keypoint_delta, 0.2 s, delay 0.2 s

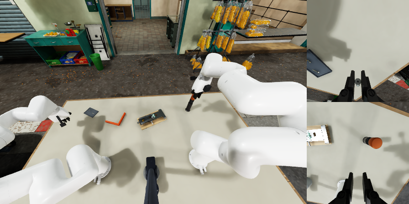R 308 514 507, 0 100 -1, 93 0 36, 21. L -694 704 427, -14 98 14, -78 -2 -62, 14. Camera 805, 0 76 65, 100 0 0

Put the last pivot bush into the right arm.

L586463499485496499458493509
